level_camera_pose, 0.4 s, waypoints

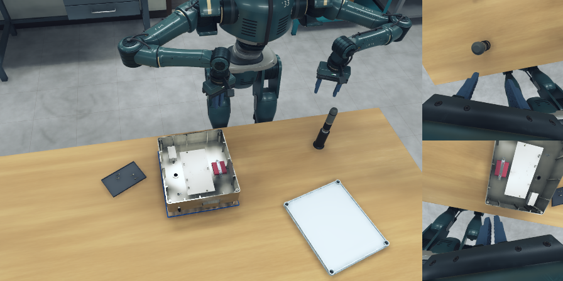R 65 954 920, 0 100 0, -81 1 -59, 8. L 486 956 1007, 0 100 0, -97 0 23, 60. Base. Camera 1978, 3 79 62, 100 -4 0
R516738480500600500419501441008 L621739502500600500403500523060 B500500500

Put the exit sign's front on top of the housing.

R516738480500600500419501441009 B500549499
